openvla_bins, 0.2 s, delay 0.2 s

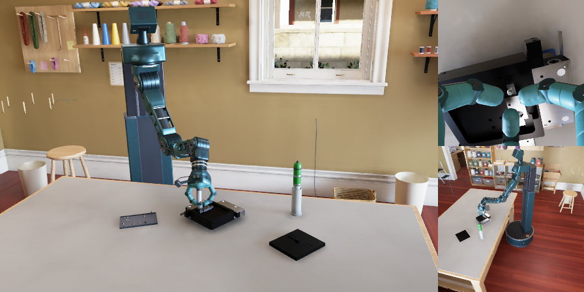R -73 241 1635, 3 95 31, 3 -31 95, 19, tips 0 -18 136, 16 9 136, -15 9 137. Base. Camera 1548, -3 -95 -30

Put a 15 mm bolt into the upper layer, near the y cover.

121 122 128 126 133 131 35 128 128 128 128 128 128 128 128 128 128 128 128
